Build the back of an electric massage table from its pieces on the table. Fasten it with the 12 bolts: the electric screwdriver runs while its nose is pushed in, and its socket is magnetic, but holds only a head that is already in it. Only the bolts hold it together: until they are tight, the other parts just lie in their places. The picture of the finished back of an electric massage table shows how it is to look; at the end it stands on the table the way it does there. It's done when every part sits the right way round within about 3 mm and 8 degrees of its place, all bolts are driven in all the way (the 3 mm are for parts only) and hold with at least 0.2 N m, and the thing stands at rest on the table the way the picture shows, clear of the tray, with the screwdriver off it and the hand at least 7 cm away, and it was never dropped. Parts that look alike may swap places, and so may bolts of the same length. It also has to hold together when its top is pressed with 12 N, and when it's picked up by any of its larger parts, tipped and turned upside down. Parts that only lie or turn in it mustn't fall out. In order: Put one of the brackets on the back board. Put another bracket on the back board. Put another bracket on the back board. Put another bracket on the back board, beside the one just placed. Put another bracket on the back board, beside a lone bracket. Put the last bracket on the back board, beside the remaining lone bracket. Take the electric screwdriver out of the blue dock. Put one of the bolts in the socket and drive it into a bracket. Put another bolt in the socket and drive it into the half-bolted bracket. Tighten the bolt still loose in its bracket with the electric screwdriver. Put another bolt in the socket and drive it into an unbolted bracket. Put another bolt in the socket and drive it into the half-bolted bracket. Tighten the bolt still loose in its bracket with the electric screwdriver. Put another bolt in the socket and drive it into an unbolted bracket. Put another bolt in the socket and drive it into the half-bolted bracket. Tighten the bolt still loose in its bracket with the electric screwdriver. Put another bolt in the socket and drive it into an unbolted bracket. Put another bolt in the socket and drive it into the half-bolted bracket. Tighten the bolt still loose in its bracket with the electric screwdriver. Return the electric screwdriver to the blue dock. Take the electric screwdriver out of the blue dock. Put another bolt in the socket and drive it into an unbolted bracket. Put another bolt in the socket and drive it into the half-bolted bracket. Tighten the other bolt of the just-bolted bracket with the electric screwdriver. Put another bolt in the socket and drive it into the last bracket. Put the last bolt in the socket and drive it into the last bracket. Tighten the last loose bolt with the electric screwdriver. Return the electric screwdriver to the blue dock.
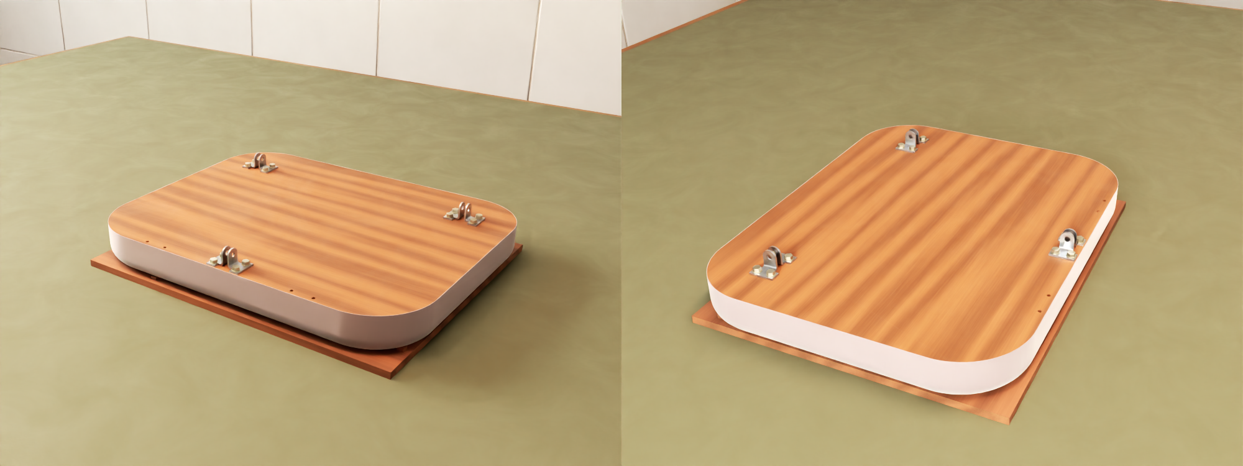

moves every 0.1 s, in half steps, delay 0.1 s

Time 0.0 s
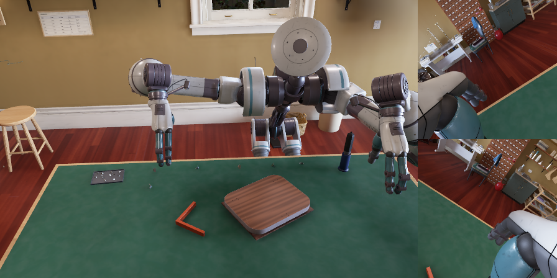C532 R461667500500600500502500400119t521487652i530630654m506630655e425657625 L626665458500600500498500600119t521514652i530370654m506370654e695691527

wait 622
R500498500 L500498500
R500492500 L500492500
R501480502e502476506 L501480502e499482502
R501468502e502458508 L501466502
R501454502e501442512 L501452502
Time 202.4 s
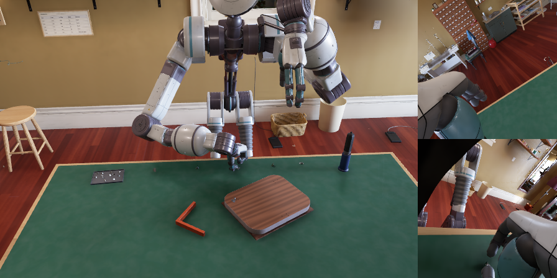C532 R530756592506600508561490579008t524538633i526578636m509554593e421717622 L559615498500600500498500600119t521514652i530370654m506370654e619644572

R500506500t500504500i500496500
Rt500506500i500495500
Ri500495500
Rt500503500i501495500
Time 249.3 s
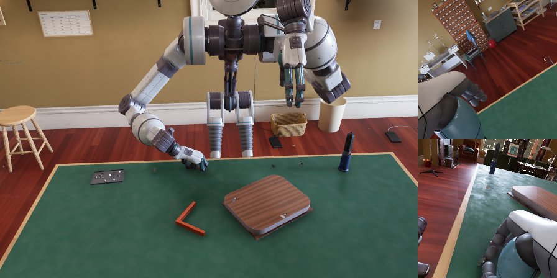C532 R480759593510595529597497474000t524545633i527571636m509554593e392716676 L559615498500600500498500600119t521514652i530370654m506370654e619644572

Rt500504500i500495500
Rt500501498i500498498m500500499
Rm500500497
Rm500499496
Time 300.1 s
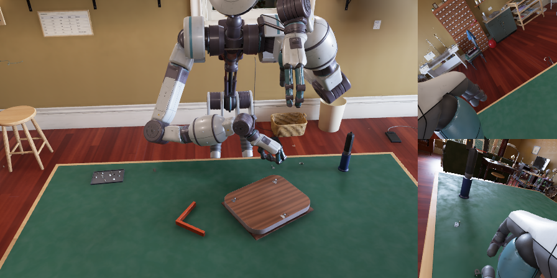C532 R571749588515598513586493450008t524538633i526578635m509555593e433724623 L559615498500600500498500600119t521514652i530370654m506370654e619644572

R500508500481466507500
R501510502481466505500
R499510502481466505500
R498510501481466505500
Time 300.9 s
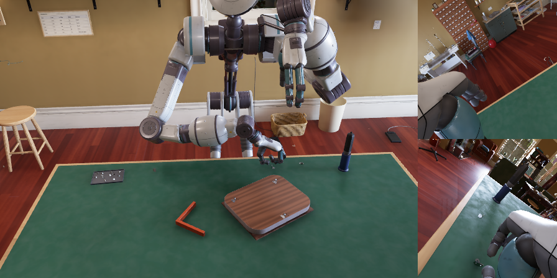C532 R570752588508599491599492494008t524538633i526578635m509555593e430716613 L559615498500600500498500600119t521514652i530370654m506370654e619644572

R501504502496490499500
R500500500
hold
hold
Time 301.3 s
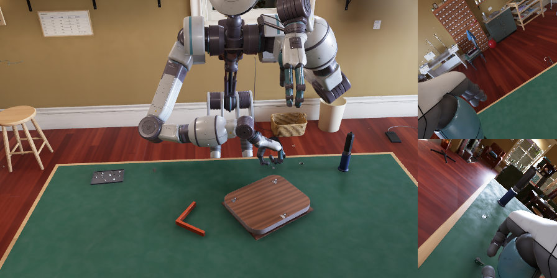C532 R570753588509599489600491501008t524538633i526578635m509555593e429714612 L559615498500600500498500600119t521514652i530370654m506370654e619644572

hold
hold
Re531572575
hold
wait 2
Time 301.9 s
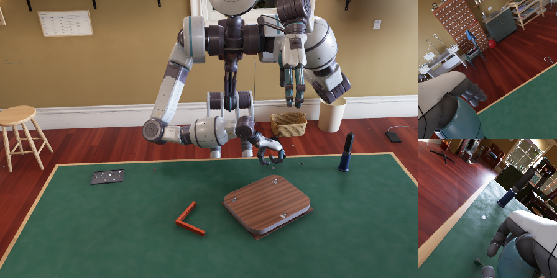C532 R570753588509599489600491501008t524538633i526578635m509555593e433723621 L559615498500600500498500600119t521514652i530370654m506370654e619644572

hold
hold
hold
hold
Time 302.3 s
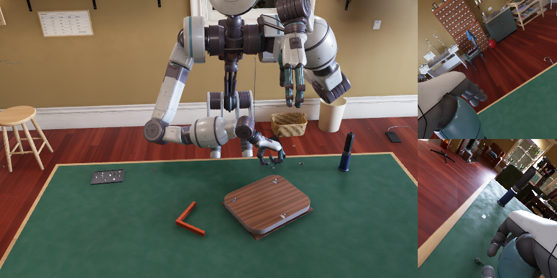C532 R570753588509599489600491500008t524538633i526578635m509555593e433723621 L559615498500600500498500600119t521514652i530370654m506370654e619644572

hold
hold
hold
hold
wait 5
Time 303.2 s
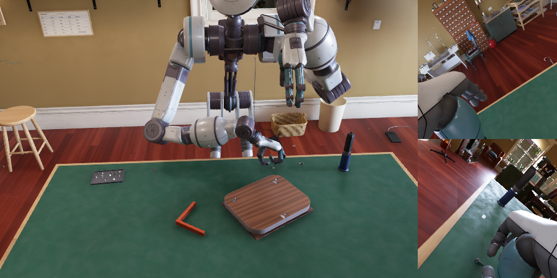C532 R570753588509599489600491500008t524538633i526578635m509555593e433723621 L559615498500600500498500600119t521514652i530370654m506370654e619644572

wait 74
R502498499
R511494501500502500500
R523488502
R541484505500504500500
R555482506498506501500
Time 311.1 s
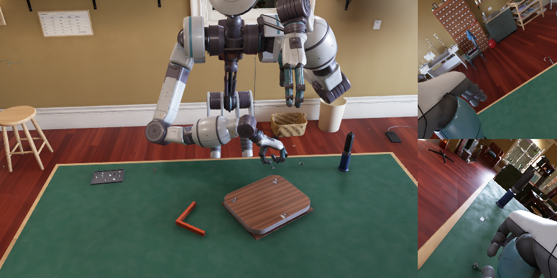C532 R575751588509599489600491499008t524538633i526578635m509555593e438724620 L559615498500600500498500600119t521514652i530370654m506370654e619644572

R575484510500510500500
R589490513500510500500
R595500515500510500500
R589508513498510501500
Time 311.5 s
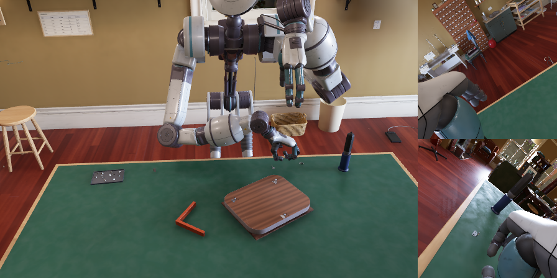C532 R592749591507599488599492492008t524538633i526579635m509555593e455728618 L559615498500600500498500600119t521514652i530370654m506370654e619644572

R577512510498508501500
R562516508498506499500
R541518505498506499500
R524516504
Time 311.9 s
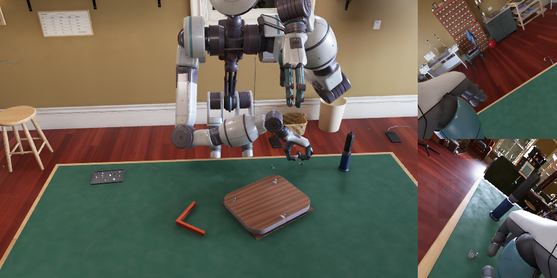C532 R605752592506599487599492487008t524538633i526579635m509555593e468731620 L559615498500600500498500600119t521514652i530370654m506370654e619644572

hold
hold
hold
hold
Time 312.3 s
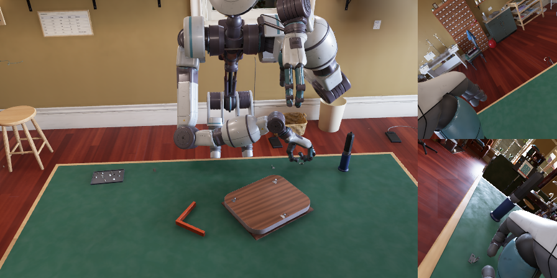C532 R606753592507599487599492487008t524538633i526578635m509555593e469732621 L559615498500600500498500600119t521514652i530370654m506370654e619644572

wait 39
R502500501
R505502505
R507506509
R509508512
